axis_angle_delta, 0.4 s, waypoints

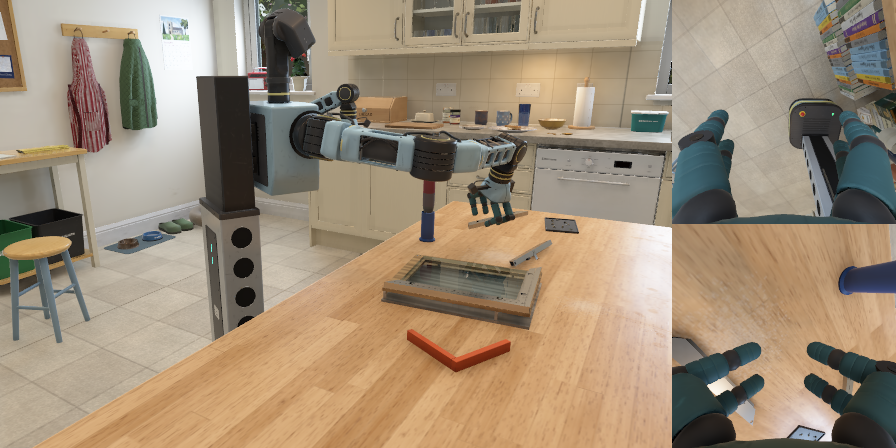R 514 -336 89, 2 31 -95, 8 95 31, 40, tips 19 -28 112, 19 28 112, -19 28 112, -19 -28 112. L 423 271 199, 0 0 -100, 0 -100 0, 112, tips 19 66 131, 19 -66 131, -19 -66 131, -19 66 131. Base. Camera -489 -1346 485, 45 85 -28, 88 -47 -1

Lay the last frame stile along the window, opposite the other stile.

right position: -0.2 -0.1 0.1; rotation: 0.34 -0.94 0.10 0.2; gripper: 4.0; thumb: 0.0 0.0 0.0; index: 0.0 0.0 -0.1; middle: 0.0 0.0 0.0; ring: 0.0 0.0 0.1
left position: -0.2 -0.2 0.1; rotation: 0.54 -0.84 -0.01 0.1
base: 1.8 0.9 1.2
